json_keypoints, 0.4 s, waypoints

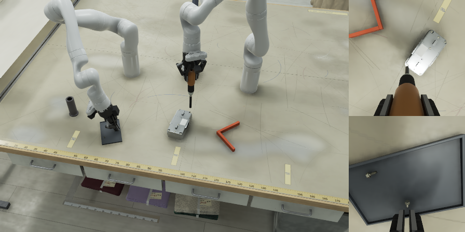R 508 -274 39, -4 27 -96, -99 -15 0, 6. L 349 59 278, 1 1 -100, 47 -88 -1, 36. Camera 1592 259 1328, -68 -15 -72, -21 98 -1
{"right": {"points": [513.3, -306.5, 154.7, 520.9, -272.1, 39.3, 495.2, -276.1, 39.3]}, "left": {"points": [347.9, 57.6, 398.0, 362.2, 34.6, 277.7, 336.0, 84.0, 278.2]}}

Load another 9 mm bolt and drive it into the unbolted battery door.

{"right": {"points": [512.4, -305.5, 146.6, 521.3, -270.9, 31.2, 493.1, -275.3, 31.2]}, "left": {"points": [347.8, 57.5, 399.0, 353.9, 50.2, 278.9, 344.3, 68.3, 279.1]}}
